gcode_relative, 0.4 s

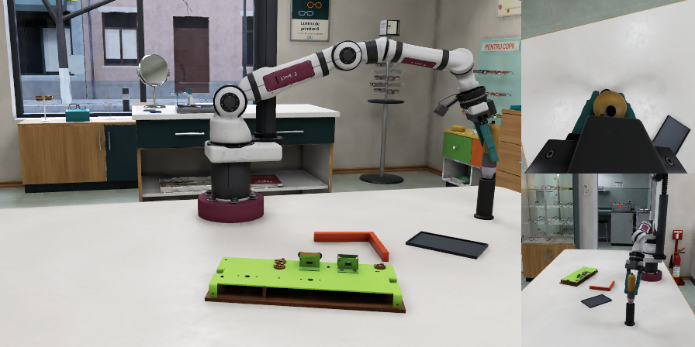R 162 632 162, 14 35 -93, 94 -35 0, 34. Camera 1318 -231 385, -95 22 -20, 23 97 1

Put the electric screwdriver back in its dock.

G91 G1 X1.1 Y-0.8 Z-8.0 A0.0 B0.0 C0.0 S1.2
